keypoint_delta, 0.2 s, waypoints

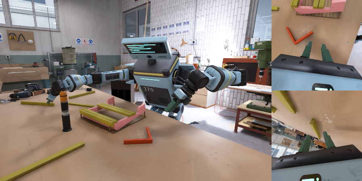R -661 327 1148, -63 60 50, -15 53 -83, 44. L 171 269 755, -58 79 20, 61 26 75, 33. Base. Camera 1153, 0 22 98, 100 0 0

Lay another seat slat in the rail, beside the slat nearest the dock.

R484497527498516486497503479 L500500499500500502500500502 B500500500
